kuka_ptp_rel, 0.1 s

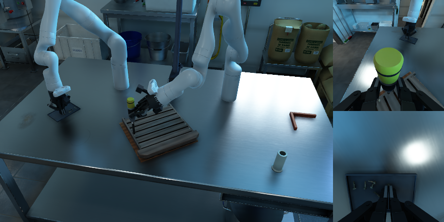R joints -52 41 -24 115 32 31 66, 390 -556 28, 0 0 -100, 88 -47 0, 2. L joints 21 40 -3 101 -84 44 -50, 515 -102 179, 8 -80 -59, -100 -10 -1, 31. Camera 1415 218 914, -78 -15 -61, -19 98 0

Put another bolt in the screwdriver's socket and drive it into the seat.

R: GRIP(0.0)
L: PTP_REL {A1 -0.20, A2 -0.03, A3 0.01, A4 0.22, A5 -0.03, A6 0.12, A7 0.27}
L: GRIP(0.4)
